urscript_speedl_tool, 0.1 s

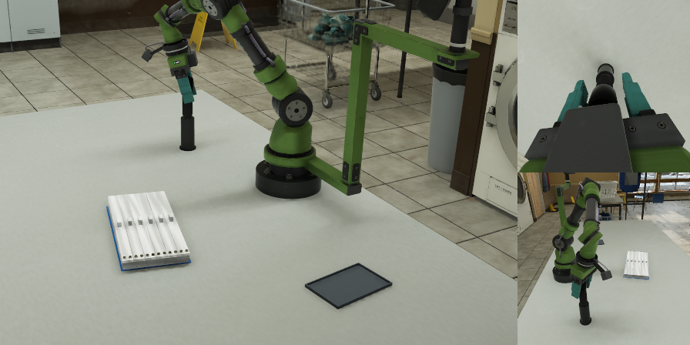R -174 618 1964, 26 96 -1, -2 0 -100, 56. Camera 1538, 1 40 92, 100 -3 0

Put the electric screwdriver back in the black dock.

speedl(in_tool([-0.059, -0.001, -0.030, 0.00, 0.00, 0.00]), a=5)
rq_move(103)
